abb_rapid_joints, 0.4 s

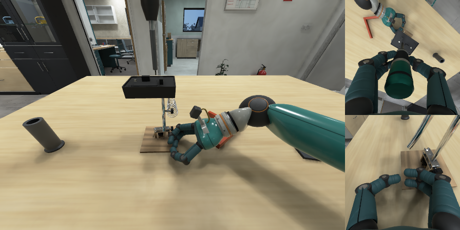R joints 33 30 -35 90 87 -58 25, 413 6 18, 0 84 -54, 100 1 1, 6, tips 0 -12 129, 12 11 131, -12 11 130. L joints 114 43 -73 84 109 -98 9, 463 40 364, 0 -1 -100, -51 86 -1, 22, tips 0 19 144, 12 -20 146, -12 -20 146. Torso joints 477. Base. Head 0 35. Camera 194 0 287, 82 0 -57, 0 -100 0
T_ROB_R: MoveAbsJ [33.1,30.0,-35.4,90.3,86.9,-58.4,24.9], vmax, fine, tool0;
T_ROB_R: g_MoveTo 5.8;
T_ROB_R: Set_thumb [0.0,-12.1,129.3];
T_ROB_R: Set_index [11.5,10.8,130.8];
T_ROB_R: Set_middle [-11.5,11.0,130.2];
T_ROB_L: MoveAbsJ [113.8,42.8,-73.2,84.4,109.2,-97.6,8.8], vmax, fine, tool0;
T_ROB_L: g_MoveTo 22.0;
T_ROB_L: Set_thumb [0.0,19.0,144.4];
T_ROB_L: Set_index [11.5,-20.0,145.8];
T_ROB_L: Set_middle [-11.5,-20.0,145.7];
Set_torso [476.9];
Set_base [0.0,0.0,0.0];
Set_head [0.1,35.1];

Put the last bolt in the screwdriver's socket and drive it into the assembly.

T_ROB_R: MoveAbsJ [33.0,29.2,-35.7,88.2,87.1,-58.4,23.4], vmax, fine, tool0;
T_ROB_R: g_MoveTo 16.9;
T_ROB_R: Set_thumb [0.0,-11.5,129.2];
T_ROB_R: Set_index [11.5,10.5,130.8];
T_ROB_R: Set_middle [-11.5,32.6,141.1];
T_ROB_L: MoveAbsJ [113.8,42.8,-73.1,84.4,109.1,-97.6,8.8], vmax, fine, tool0;
T_ROB_L: g_MoveTo 6.6;
T_ROB_L: Set_thumb [0.0,-5.0,133.4];
T_ROB_L: Set_index [11.5,-1.0,138.7];
T_ROB_L: Set_middle [-11.5,2.0,136.7];
Set_base [0.2,0.0,0.0];
